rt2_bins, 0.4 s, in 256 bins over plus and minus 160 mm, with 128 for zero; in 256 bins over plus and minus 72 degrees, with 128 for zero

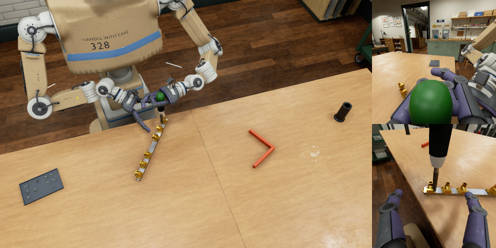R 340 59 50, 59 66 -47, 75 -66 0, 126, tips 0 -75 146, 0 74 147. L 382 13 182, 17 -98 0, -98 -17 5, 0, tips 0 1 140, 0 19 71. Base. Camera 1150 -151 1131, -54 24 -81, 40 92 1

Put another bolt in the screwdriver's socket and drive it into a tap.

0 128 128 128 128 128 128 0 128 128 128 128 128 128 128 128 124 128 128 128 255 128 128 128 128 128 128 128 128 128
